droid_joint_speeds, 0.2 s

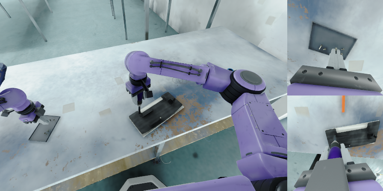R joints 90 25 94 96 -52 -114 78, 484 -37 179, 1 0 -100, 50 -87 0, 37. L joints 111 67 43 84 -54 -75 -63, 503 467 41, -1 -4 -100, 100 -5 -1, 2. Torso joints 710. Base. Camera 125 -10 660, 61 -8 -78, -14 -99 0

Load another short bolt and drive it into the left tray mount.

[-0.03, 0.03, -0.01, 0.05, -0.05, 0.04, 0.00, 0.99, 0.00, 0.00, 0.00, 0.00, 0.00, 0.00, 0.00, 0.94, 0.000, 0.000, 0.000, 0.00]
